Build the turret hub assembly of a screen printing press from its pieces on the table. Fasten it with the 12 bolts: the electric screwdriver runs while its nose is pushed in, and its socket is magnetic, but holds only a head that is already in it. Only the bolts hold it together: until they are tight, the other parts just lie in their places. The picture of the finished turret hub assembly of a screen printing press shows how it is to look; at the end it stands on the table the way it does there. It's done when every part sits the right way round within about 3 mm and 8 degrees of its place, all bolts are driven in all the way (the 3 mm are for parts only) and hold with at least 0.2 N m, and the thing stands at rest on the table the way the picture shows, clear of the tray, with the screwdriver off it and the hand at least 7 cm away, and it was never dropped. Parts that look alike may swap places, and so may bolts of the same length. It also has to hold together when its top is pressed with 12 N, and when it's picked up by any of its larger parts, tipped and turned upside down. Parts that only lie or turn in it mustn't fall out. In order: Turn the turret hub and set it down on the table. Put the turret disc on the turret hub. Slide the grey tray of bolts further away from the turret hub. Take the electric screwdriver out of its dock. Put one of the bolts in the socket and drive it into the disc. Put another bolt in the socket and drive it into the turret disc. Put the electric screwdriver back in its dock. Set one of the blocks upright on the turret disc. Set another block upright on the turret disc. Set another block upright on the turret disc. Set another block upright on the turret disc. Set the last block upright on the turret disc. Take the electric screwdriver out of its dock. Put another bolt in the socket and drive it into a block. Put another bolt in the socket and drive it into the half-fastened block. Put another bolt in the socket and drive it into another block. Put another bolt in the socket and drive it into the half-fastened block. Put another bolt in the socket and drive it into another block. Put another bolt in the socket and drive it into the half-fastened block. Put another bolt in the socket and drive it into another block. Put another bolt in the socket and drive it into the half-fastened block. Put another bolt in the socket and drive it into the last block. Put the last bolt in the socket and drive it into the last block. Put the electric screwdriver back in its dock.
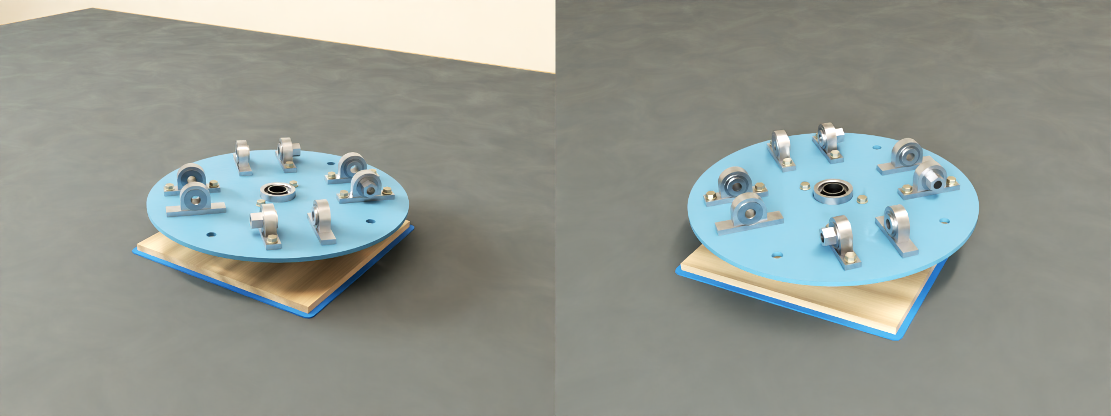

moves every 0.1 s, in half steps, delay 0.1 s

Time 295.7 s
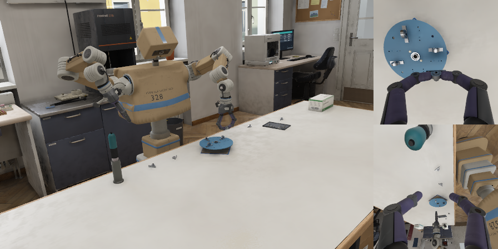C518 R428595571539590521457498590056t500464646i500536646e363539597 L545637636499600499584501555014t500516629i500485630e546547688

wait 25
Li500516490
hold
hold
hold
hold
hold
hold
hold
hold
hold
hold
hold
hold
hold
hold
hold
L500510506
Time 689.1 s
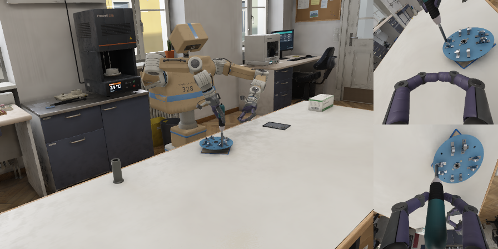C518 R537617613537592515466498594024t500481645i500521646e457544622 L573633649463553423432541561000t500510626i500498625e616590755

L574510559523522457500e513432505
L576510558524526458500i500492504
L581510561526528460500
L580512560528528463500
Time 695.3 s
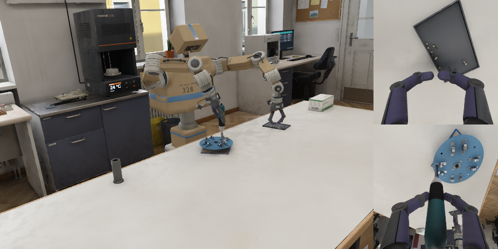C518 R537617613537592515466498594024t500481645i500521646e457544622 L628655696502600504593496536006t500512630i500489630e610561739

L487498501500582506500
L491496502501580504500e500504500
Re508498500 L494496503500580503500
L496498504498578504500e503506500
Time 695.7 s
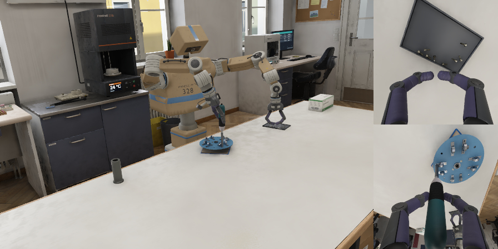C518 R537617613537592515466498594024t500481645i500521646e457545622 L626656695501600503597500476006t500512630i500489630e610561740

L499494501498580504500
L501502507500582503500e503514500
L504496504499582501500
L508498506499580501500e501506501
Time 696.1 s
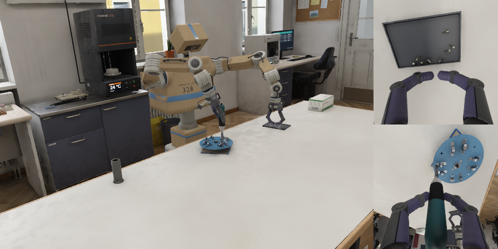C518 R537617613537592515466498594024t500481645i500521646e457544622 L627655695500600502566501425006t500512630i500489630e611561741

L512498508500580503500
L515498508500580503500e501510499
L520496506499576501500
L524498508499570501500e501512499
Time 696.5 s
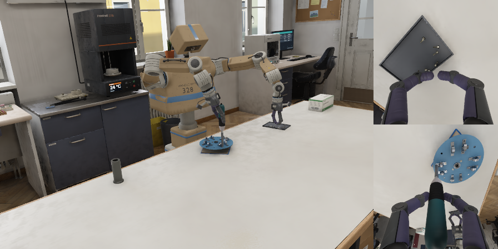C518 R537617613537592515466498594024t500481645i500521646e457544622 L630656696499600501512502401006t500512630i500489630e612561742

L524496508497562500500
Rt500527487 L522498509499554501500e500514497
Re510494499 L520496506500542500500
L514498506500532500500e496508490
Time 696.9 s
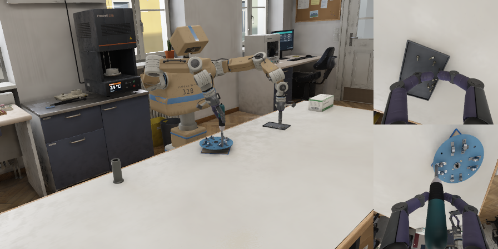C518 R537617613537592515466498594024t500481645i500521646e457545622 L635655697499600501465500406006t500512630i500489630e612563743

L510496505499522499500
L504500504500514500500
L501494501
hold
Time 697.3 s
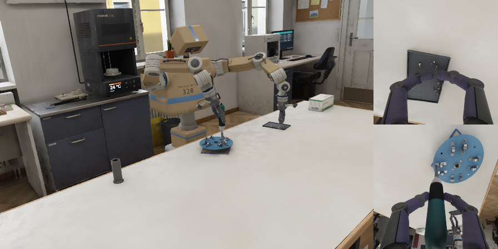C518 R537617613537592515466498594024t500481645i500521646e457545622 L637655697499600500454500411006t500512630i500489630e613563743

hold
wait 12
L497500503
L496510501494498503500
L496520501490496504500e513528518
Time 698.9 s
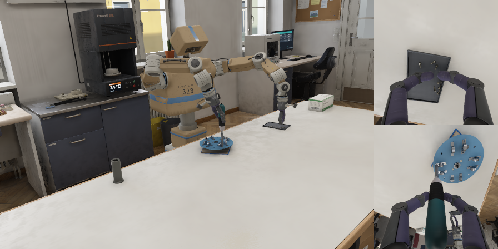C518 R537617613537592515466498594024t500481645i500521646e457545622 L637656697499600500454500411006t500512630i500489630e613563743

L498520504490496504500
L498514504494498503500
L499508501
L497508503
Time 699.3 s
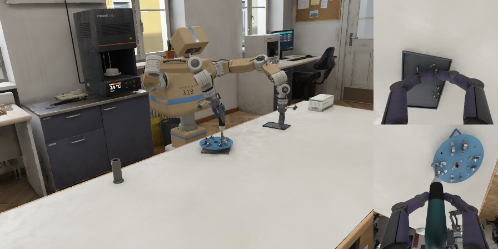C518 R537617613537592515466498594024t500481645i500521646e457546623 L637660697497600494457494410006t500512630i500489630e615567747

L499506501
L499504501497500500500
hold
L497498503500500500500
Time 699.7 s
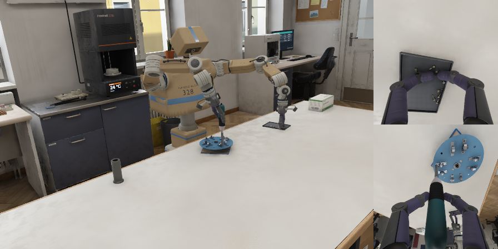C518 R537617613537592515466498594024t500481645i500521646e457546623 L637662697497600494457493410006t500512630i500489630e615569747

Li500499501
hold
L497498503
hold
L496498504
hold
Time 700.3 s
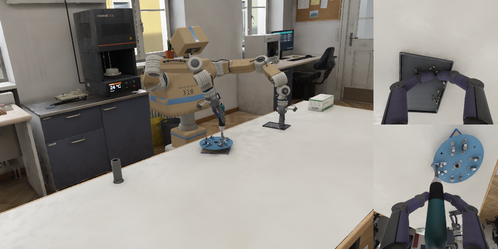C518 R537617613537592515466498594024t500481645i500521646e457546623 L637662697496600494457493410006t500512630i500489630e615569747

Li500498501
L497498503t500499500i500500501
Lt500495500i500504501
hold
Lt500496500i500505500
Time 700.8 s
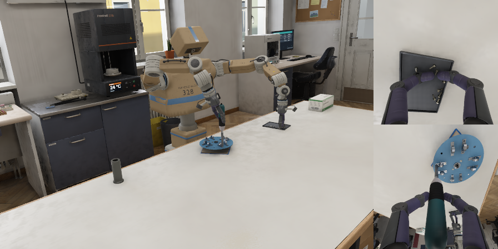C518 R537617613537592515466498594024t500481645i500521646e457546623 L637662697496600494457493410004t500510630i500490630e616569748

Lt500501500i500501500
Lt500498498i500504498
Lt500497498i500505497
hold
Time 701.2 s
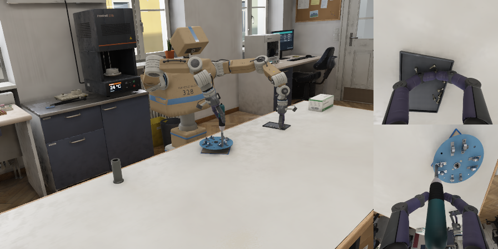C518 R537617613537592515466498594024t500481645i500521646e457546623 L637662697496600494457493410000t500508630i500494630e616569748

hold
hold
L497494503
L497490503
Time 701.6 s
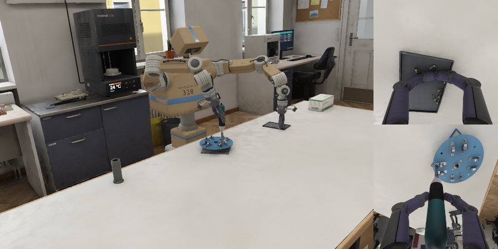C518 R537617613537592515466498594024t500481645i500521646e457546623 L637662697496600494457493410000t500507630i500494630e616569748

L497486503
L497484503
L497480500
L497484500
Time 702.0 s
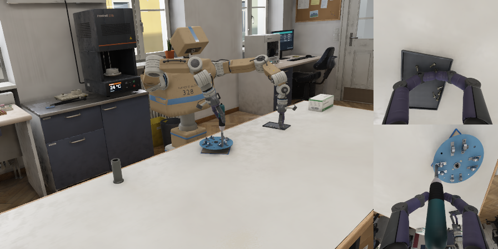C518 R537617613537592515466498594024t500481645i500521646e457546623 L637660697496600494457493410000t500507630i500494630e616567748

hold
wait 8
L499496501
R497494503 L499492501500498500500
R499492501 L497488503
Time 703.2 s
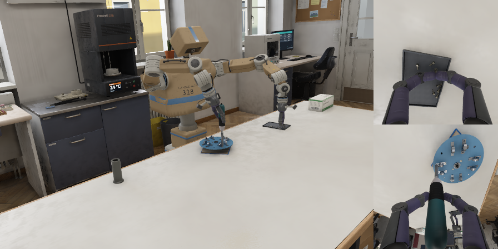C518 R537617613537592515466498594024t500481645i500521646e457546623 L637658697496600494457493410000t500507630i500494630e615566748

R499484501 L493480501499492501500
R497478503 L490474498496484504500
R498468504 L485474495493472507500
R501458507 L479480492491460511500
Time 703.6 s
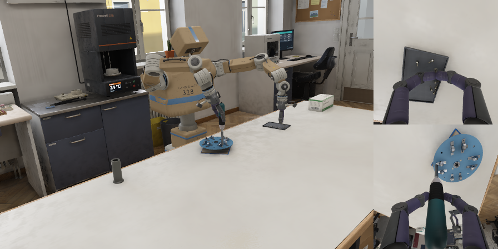C518 R537615613537592515466498594024t500481645i500521646e457544623 L636655696496600492463491408000t500507630i500494630e616565750

R505452512 L474486489488450514500
R509450519 L469490487487442515500
R517458530 L467490487488440517500
R524466541 L465490486487438518500
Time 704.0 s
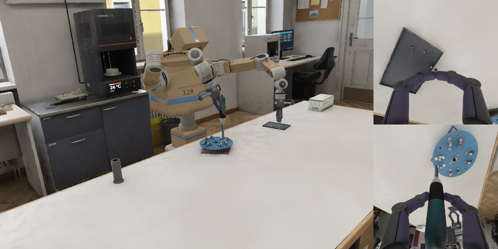C518 R539606615537592515466499594024t500481645i500521646e459540626 L631652694491598481499481402000t500507630i500494630e619566757

R531476548 L465490483486438521500
R533482551499500501500 L467492485486438524500
R533484551 L467492485489440526500
R533486554 L465490486489442529500
